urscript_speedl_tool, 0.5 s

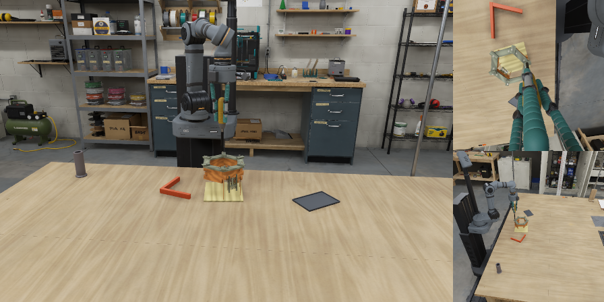R -15 315 1278, -1 100 -2, -47 2 88, 30. Base. Camera 595, 0 33 94, 100 0 0

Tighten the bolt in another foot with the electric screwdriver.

speedl(in_tool([0.000, 0.000, 0.006, -0.02, -0.01, 0.02]), a=5)
rq_move(215)
set_base([0.000, 0.000, 0.000])
